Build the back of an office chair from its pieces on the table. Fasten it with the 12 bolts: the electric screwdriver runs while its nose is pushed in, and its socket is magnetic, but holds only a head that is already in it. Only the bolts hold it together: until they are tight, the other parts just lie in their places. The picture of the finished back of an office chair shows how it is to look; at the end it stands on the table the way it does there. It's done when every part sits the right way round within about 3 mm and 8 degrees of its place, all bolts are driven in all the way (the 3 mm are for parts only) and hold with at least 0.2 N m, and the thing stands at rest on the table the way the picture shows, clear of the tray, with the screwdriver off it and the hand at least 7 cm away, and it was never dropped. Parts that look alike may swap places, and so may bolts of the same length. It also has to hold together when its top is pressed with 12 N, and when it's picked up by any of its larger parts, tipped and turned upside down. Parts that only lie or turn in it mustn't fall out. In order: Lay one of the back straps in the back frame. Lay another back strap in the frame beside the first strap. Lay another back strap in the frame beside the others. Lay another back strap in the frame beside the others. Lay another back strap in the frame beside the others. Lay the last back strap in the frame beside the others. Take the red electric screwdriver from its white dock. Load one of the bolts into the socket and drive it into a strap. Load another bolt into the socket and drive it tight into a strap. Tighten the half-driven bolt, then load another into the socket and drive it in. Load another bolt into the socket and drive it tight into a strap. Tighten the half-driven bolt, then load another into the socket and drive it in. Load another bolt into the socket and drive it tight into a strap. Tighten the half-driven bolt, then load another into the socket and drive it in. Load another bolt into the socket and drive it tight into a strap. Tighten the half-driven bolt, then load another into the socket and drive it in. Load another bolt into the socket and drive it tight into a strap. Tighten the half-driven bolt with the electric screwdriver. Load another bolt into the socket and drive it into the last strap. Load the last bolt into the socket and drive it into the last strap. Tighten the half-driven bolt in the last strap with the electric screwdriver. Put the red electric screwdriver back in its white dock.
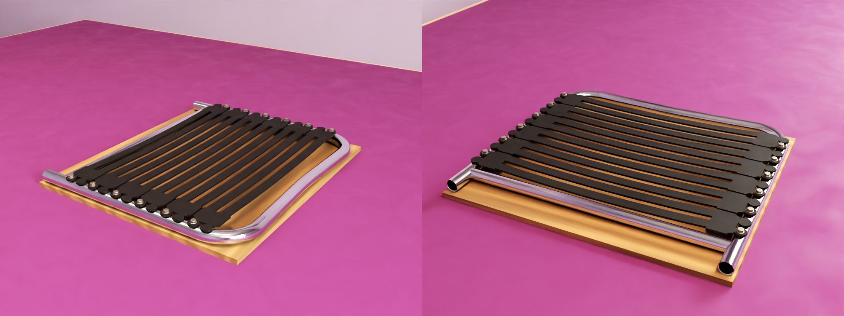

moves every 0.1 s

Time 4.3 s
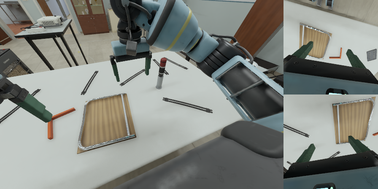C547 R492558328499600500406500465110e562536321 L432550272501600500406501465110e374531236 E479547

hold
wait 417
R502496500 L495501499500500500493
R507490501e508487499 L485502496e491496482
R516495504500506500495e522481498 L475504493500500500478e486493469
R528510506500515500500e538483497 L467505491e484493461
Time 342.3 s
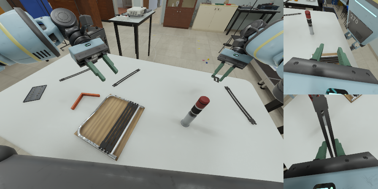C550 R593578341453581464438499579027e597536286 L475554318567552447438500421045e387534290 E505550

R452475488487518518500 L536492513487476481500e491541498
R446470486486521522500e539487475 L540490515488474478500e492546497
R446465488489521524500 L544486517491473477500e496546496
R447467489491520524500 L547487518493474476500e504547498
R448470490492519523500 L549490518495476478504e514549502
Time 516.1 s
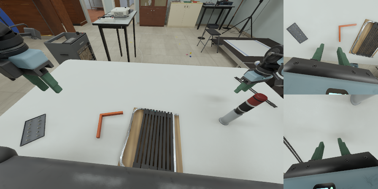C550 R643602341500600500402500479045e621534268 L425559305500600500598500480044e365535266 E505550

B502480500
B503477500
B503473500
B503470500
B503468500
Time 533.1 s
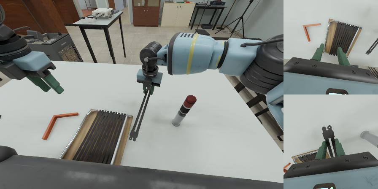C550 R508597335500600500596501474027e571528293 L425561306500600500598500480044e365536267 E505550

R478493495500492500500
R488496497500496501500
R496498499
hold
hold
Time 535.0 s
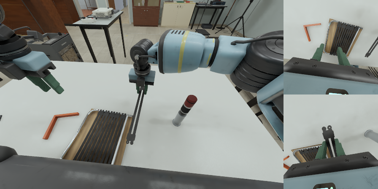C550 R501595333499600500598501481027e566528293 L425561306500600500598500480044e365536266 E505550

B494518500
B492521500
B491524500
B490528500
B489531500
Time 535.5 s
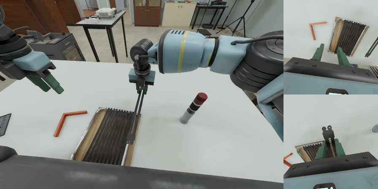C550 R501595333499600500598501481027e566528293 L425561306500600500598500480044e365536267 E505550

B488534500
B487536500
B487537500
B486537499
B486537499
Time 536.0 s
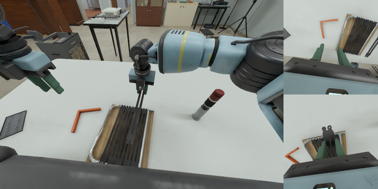C550 R501595333499600500598501481027e567528293 L425561306500600500598500480044e365536267 E505550

B486538500
B487538500
B487536500
B488534500
B488532500
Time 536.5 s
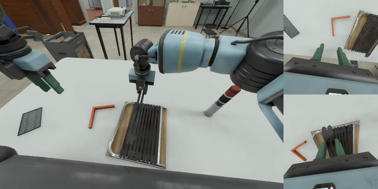C550 R501595333499600500598501481027e567528293 L425561306500600500598500480044e365536267 E505550

B489530500
B490527500
B492524500
B493520500
B494515500
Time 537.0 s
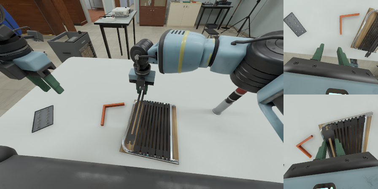C550 R501595333499600500598501481027e567528293 L425561306500600500598500480044e365536267 E505550

B496511500
B498507500
hold
hold
hold
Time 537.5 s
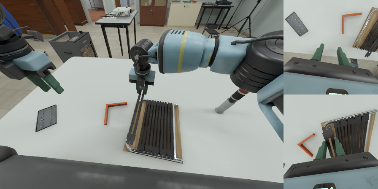C550 R501595333499600500598501481027e567528293 L425561306500600500598500480044e365536266 E505550

hold
hold
hold
hold
hold
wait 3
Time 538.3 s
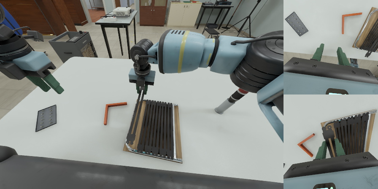C550 R501595333499600500598501481027e567528293 L425561306500600500598500480044e365536267 E505550

hold
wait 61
R500508500
R500521500
R500535500
R500544501
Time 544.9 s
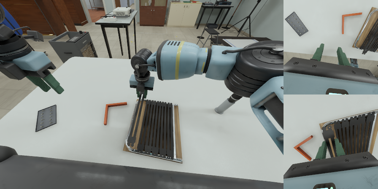C550 R501606333499600500598501481027e566532294 L425561306500600500598500480044e365536267 E505550

R500543500
R500535500
R499526500501500500500
R499519500
R500511500
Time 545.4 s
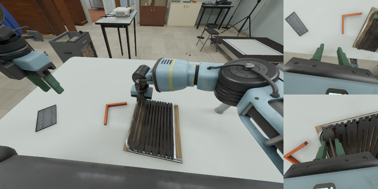C550 R501621333499600500598501481027e564542294 L425561306500600500598500480044e365536267 E505550

hold
hold
hold
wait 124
R500501500
R502504499
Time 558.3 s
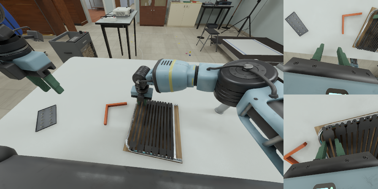C550 R501622333499600501598501481027e564543294 L425561306500600500598500480044e365536267 E505550

R502506498
R502506499
R501504499
hold
R500500500500500500515
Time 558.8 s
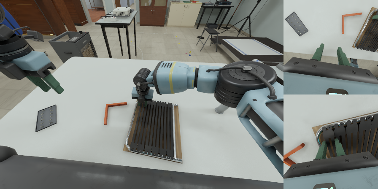C550 R502624333499600501598501481030e565544294 L425561306500600500598500480044e365536267 E505550

R500500500500500500505
hold
hold
R500495500
R500486500
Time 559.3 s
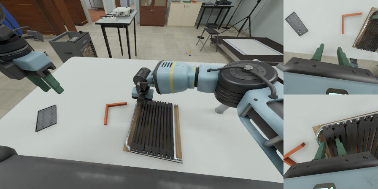C550 R502623332499600500598501481032e565544294 L425561306500600500598500480044e365536267 E505550

R500480500500500500504
R500480500
R500486500
R500493500
hold
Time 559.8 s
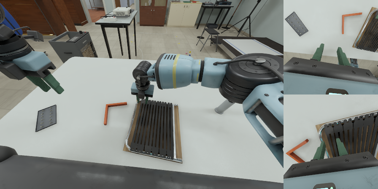C550 R502615332499600500598501481036e566539294 L425561306500600500598500480044e365536267 E505550

R500500500
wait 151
R500499500
R500491500
R500479501500499500505
R500465501
R499455501500499500500
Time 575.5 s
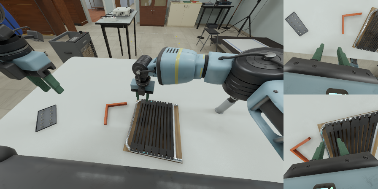C550 R502607333499600501598501482041e567534294 L425561306500600500598500480044e365536267 E505550

R499450500500498500500e500471496
R500447500 Le500500500
R501447500500498500500
R502451499499497499503
R505445501500497500500e500471492
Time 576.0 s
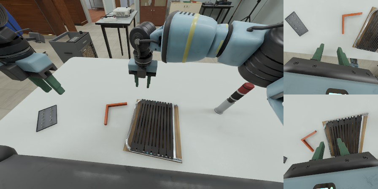C550 R502579333499600501599501486044e568521292 L425562306500600500598500480044e365537267 E505550

R512452499499498500500 Le500500500
R527464499500498499500
R541478500500497500505
R551495498499497500500
R553498498500497500500
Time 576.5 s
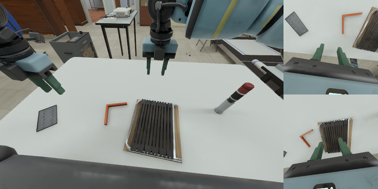C550 R518563333500600501600501491049e581513287 L425562306500600500598500480044e365537267 E505550

R554500497500497500500
R553500497499497500505
R553501497499497500500
R554501498500497499500
R554501497500497499500
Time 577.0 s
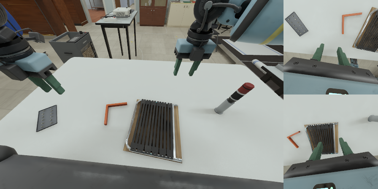C550 R547564331499600501600501497054e604515278 L425562306500600500598500480044e365537267 E505550

R553500497500497500505
R552500497500497500500
R553500497500497500500
R554500497499497499500e524504477
R554500498500497499504 Le500500500
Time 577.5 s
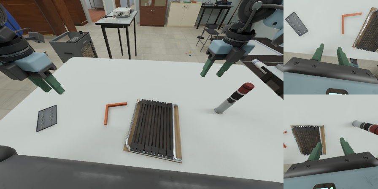C550 R576563329500600500600500503059e620518266 L425561306500600500598500480044e365537267 E505550

R553499497500498500500
R553498497500498500500
R554502496
R552500497500498500500
R549500498500498500500
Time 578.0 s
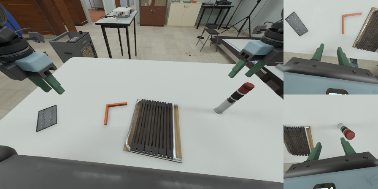C550 R605563327499600501600501507063e630522255 L425562306500600500598500480044e365537267 E505550

R545500498500498499505
R534501499
R522501500
R510501500500500500497
hold
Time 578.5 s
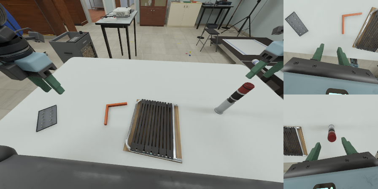C550 R621564327500600500600500508065e632524251 L425562306500600500598500480044e365537267 E505550

R500500500
hold
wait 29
R500504500500500500492
R502515499498500500500
R503529498497500500490
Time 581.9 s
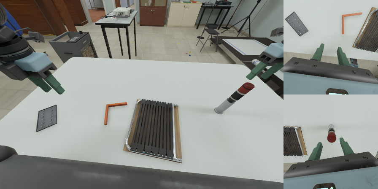C550 R621566327500600499600500508057e633525252 L425562306500600500598500480044e365537267 E505550

R503542497497500500500
R501547497497500500500
R500544497e503512499
R499536498
R499527499
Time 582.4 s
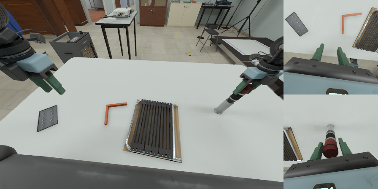C550 R622589326500600496600500508050e634533252 L425563307500600500598500480044e365537267 E505550

R500520499
R500508500
hold
hold
hold
R500500500
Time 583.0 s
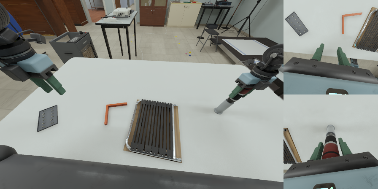C550 R622594325500600496600501508050e634535252 L425563307500600500598500480044e365537267 E505550

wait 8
R500501500
R500503500
R500504500
R500503500
R500503500
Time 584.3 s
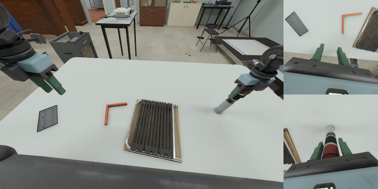C550 R622596325500600496600501508050e634536252 L425563307500600500598500480044e365537267 E505550

R500504500
R500500500
hold
hold
hold
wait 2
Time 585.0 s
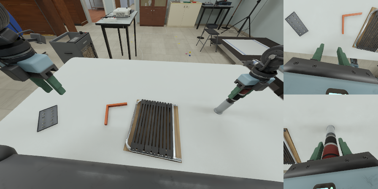C550 R622596325500600496600501508050e634536252 L425563307500600500598500480044e365537267 E505550

R500500500500500500475
hold
hold
hold
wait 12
R499498500
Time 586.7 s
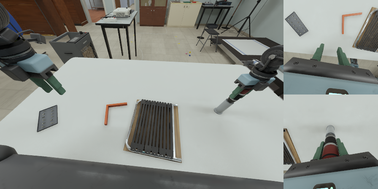C550 R622596325500600496600500508037e634536252 L425563307500600500598500480044e365537267 E505550

R499489500
R499476500
R500460500
R500450499
R500445500
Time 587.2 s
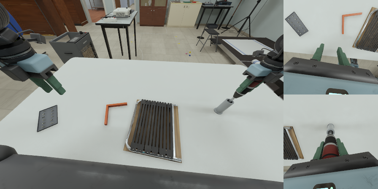C550 R622581325500600496600501508037e634531251 L425563307500600500598500480044e365537267 E505550

R497446500
R483457499e493481504
R467470498
R455483496
R448493496501499500500
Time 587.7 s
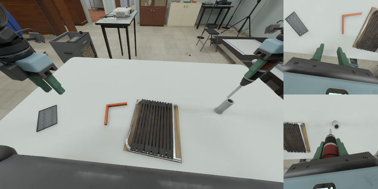C550 R609561324500600496600500508037e631523254 L425562306500600500598500480044e365537267 E505550

R446499495
R446499496
R445499496e487492515
R446500496500499501500
R446499496501499501500
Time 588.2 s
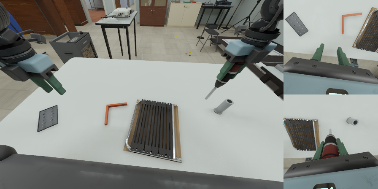C550 R580562322500600497600500510037e624521262 L425563307500600500598500480044e365537267 E505550

R447500496
R447498495e477490519
R447499495501499500500
R447498495
R446498494
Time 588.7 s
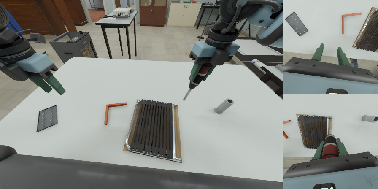C550 R551561320500600498599500511037e611516273 L425563307500600500598500480044e365537267 E505550

R446499494e467491520
R446499495501499501500
R446499496
R447500496
R448499495
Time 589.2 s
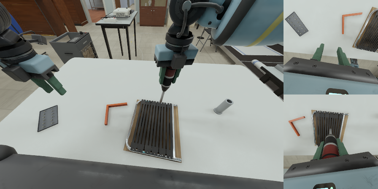C550 R522562317499600499599501512037e591513284 L425564307500600500598500480044e365537267 E505550

R448499494501499500500e457493510
R448499494
R450501495
R460513497
R475526498
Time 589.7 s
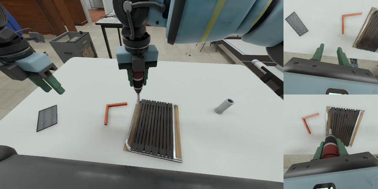C550 R496563315500600499599500513037e569511289 L425562307500600500598500480044e365537267 E505550

R488526499501500501500
R497517500
R500508500
hold
hold
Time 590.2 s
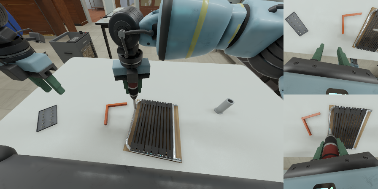C550 R492572314499600500599501513037e566515290 L425562306500600500598500480044e365537267 E505550

hold
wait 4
B498503500
B492509500
B485516500
R498498497 B479523500
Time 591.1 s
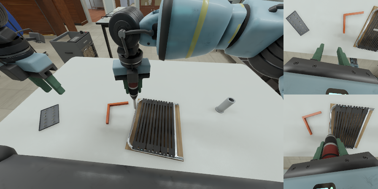C550 R492572314499600500599501513037e566515290 L425562306500600499598500480044e365537266 E505550

B475529500
B473532500
B472532500
B474530499
B477526499
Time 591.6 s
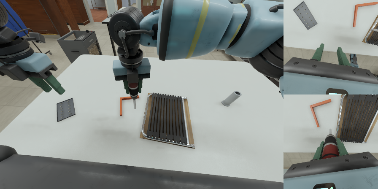C550 R493572314499600500599501513037e567515290 L425562307500600500598500480044e365537267 E505550

B482520500
B489513500
hold
hold
hold
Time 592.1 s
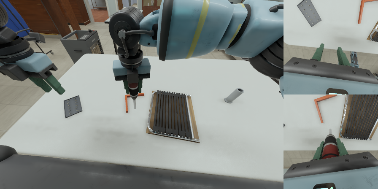C550 R493572314499600500599501513037e567515290 L425562307500600500598500480044e365537267 E505550

hold
hold
hold
hold
hold
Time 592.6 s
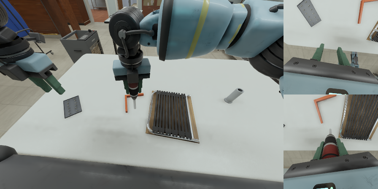C550 R493572314499600500599501513037e567515290 L425562306500600500598500480044e365537267 E505550

hold
hold
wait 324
R500497500 L496502502
R500494499 L490506506
R499500499499500500500 L484517510
